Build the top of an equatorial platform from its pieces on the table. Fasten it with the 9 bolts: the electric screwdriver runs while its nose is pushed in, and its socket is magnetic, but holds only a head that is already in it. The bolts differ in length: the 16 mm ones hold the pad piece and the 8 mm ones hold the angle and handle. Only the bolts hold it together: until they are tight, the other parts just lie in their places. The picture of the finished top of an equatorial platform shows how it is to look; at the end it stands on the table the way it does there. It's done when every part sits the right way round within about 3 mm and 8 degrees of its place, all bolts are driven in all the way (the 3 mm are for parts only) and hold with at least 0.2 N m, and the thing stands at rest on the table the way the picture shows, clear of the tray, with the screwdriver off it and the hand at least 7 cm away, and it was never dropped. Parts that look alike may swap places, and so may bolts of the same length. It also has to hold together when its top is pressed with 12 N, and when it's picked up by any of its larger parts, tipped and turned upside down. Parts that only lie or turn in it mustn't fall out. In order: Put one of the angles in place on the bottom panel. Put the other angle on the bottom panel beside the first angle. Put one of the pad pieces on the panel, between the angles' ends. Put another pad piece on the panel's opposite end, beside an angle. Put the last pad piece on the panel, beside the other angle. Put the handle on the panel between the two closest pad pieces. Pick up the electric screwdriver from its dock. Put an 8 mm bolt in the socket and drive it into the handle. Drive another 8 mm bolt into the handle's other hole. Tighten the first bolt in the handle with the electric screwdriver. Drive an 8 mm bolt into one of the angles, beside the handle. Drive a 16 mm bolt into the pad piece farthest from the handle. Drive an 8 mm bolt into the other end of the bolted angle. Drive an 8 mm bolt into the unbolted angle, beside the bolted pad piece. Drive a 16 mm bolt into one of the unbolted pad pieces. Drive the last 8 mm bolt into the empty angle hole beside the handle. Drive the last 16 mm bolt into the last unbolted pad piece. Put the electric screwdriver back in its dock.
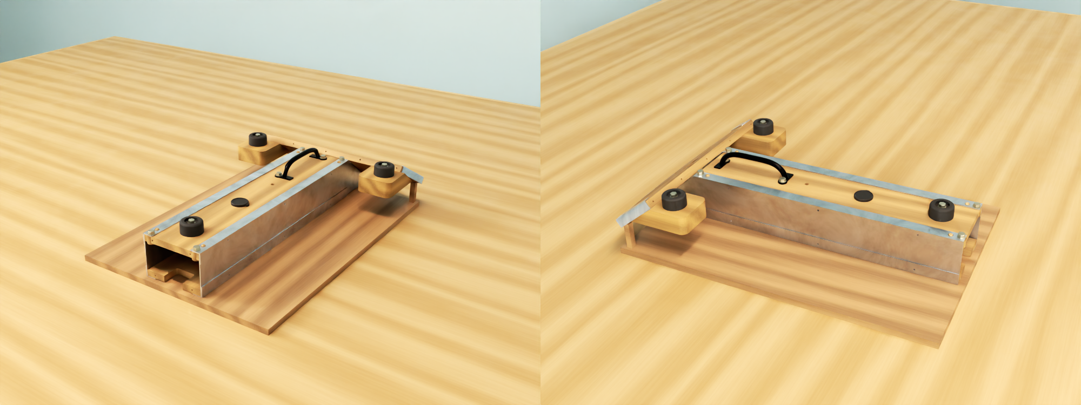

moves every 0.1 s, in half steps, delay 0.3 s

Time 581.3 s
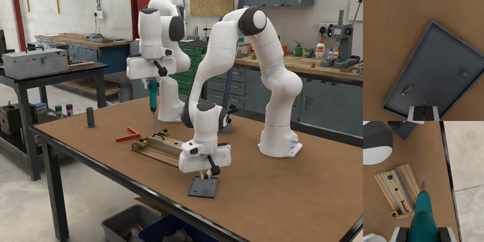C519 R469584593501600500413501451034e477521713 L517662553499600499405499468002e557525613

R584512546 L488440508510472501500
R590516551498500499500 L479460513519456503500
R593518554 L473476517523444506500
R592520555 L469488518526434509500e493504502
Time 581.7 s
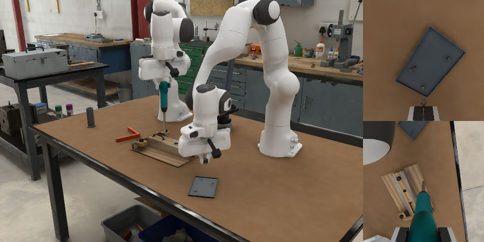C519 R481586600500600500413500451034e479517718 L516646554500600502408500461002e569516617

R590520551 L466494519526428509500
R576522543 L465500520529428506500
R561526533 L465500520529428503500
R537532521 L468500520534430497500
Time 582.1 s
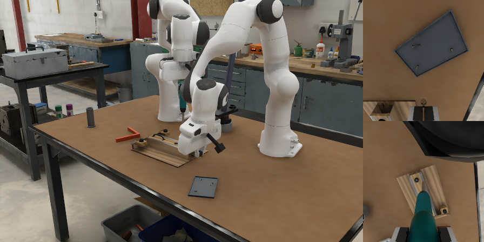C519 R500591611501600499413500451034e482513727 L511641557491598517433506426002e572515618

R519538511 L469498518538432492500
R505542504 L468498520542434490500
R502542501498498499500 L465498520543436489500
R497534500 L465498520544436487500
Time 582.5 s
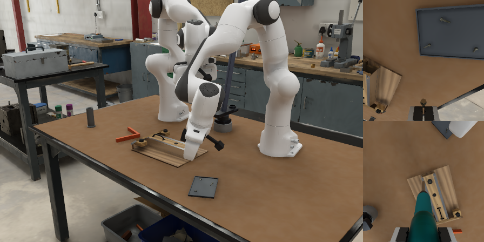C519 R512598617501600499413500451034e485512730 L503641562478592533487530406002e568517617

R499526502500500500500 L466498522546438486500e475516495
R500516500 L468498520546442479500
R500510500 L468498520549446473500
L469496518553448471500
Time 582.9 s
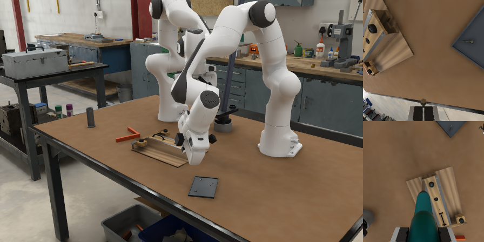C519 R512606618501600498413500450034e485513728 L496641566467581547533557425002e564520615

L468496520556450471500
L468496520558452468500
L466496522559454466500
L469496518558460462500
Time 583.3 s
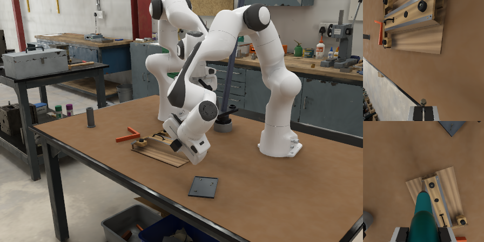C519 R512607618501600499413500450034e485513727 L489640571461568562569566471002e558524613

L468498520559466458500e470534483
L468498520560468456500
L468498523560472456500
L468498526553476464500
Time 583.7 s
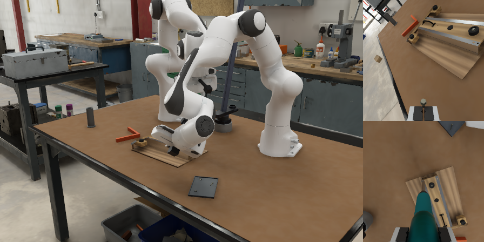C519 R512607618501600499413500450034e485513727 L482639575457551575587544520002e553530609

L469500531543482473500
L473500532528488485500
L479500529515492492500
L488500521
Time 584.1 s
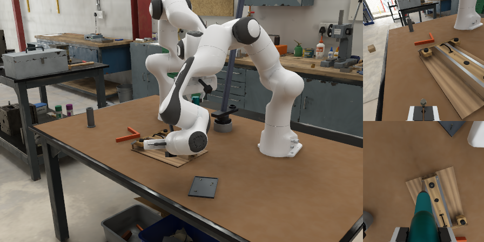C519 R512607618501600498413500450034e485513727 L475639581454532583588506546002e548536605

L491500514
L498500506500500500500
hold
hold
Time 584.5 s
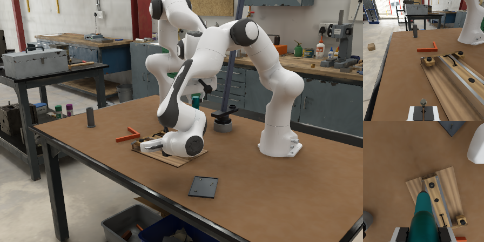C519 R512607618501600499413500450034e485513727 L472639586453529583587500550002e548536606

hold
hold
hold
hold
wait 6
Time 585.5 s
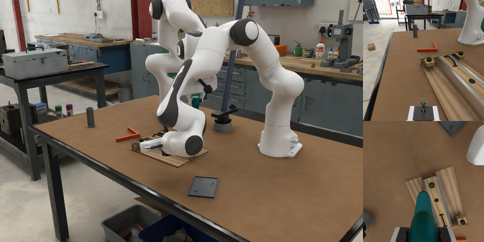C519 R512607618501600499413500450034e485513727 L472639586453529583587499550002e548536606

hold
R500500500
R502500501
R502502501
R500502500
R500502500
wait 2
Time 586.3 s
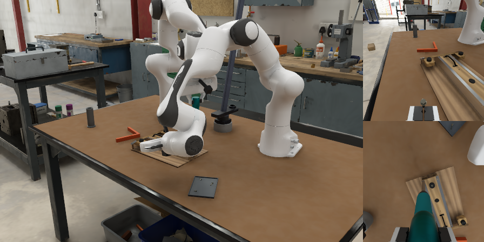C519 R512608618501600499413500450034e485513727 L472639586453529583587499550002e548536606

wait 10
R500502500
hold
R500504500
hold
hold
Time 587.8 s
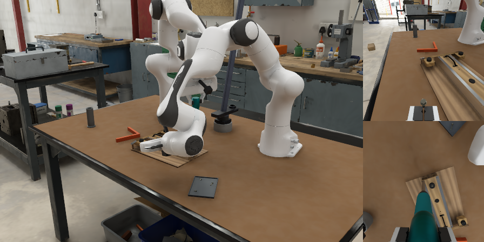C519 R512608618501600498413500450034e485513727 L472639586453529583587499550002e548536606

hold
hold
hold
hold
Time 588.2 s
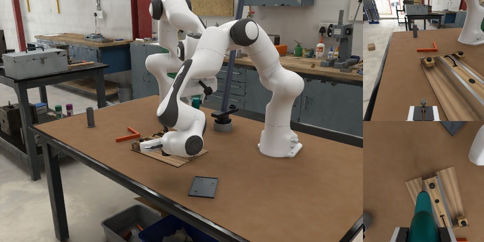C519 R512609618501600499413500450034e485513726 L472639586453529583587499550002e548536606

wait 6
R500500500
R500506500
R500510500
R499510502
R499510502
hold
